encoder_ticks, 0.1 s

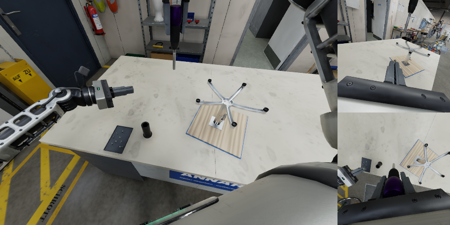R joints 115 27 -93 65 -73 107 40, 521 -176 459, 0 -1 -100, 0 -100 1, 37. L joints 52 36 -61 84 -48 41 -76, 519 5 270, 17 -97 -19, -99 -17 0, 2. Torso joints 472. Base. Head -18 50. Camera 113 -24 581, 61 -20 -77, -31 -95 0
3357,2351,985,2790,1218,3261,2508,37,2636,2452,1353,3006,1500,2515,1180,2,472,0,0,2048,1844,2617

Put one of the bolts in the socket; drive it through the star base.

3349,2329,984,2766,1214,3255,2505,27,2644,2431,1344,2994,1491,2505,1188,0,472,0,0,2048,1844,2617
